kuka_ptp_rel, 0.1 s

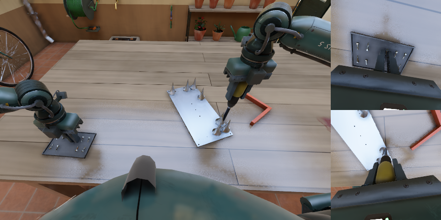R joints 87 62 -78 113 -88 99 51, 415 -275 152, 1 0 -100, 0 -100 0, 35. L joints 98 59 -117 113 -95 70 41, 408 276 15, 0 1 -100, -21 -98 -1, 8. Torso joints 300. Base. Camera 106 -10 465, 66 -8 -75, -13 -99 0

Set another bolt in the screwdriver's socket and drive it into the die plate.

R: GRIP(0.8)
L: GRIP(9.0)
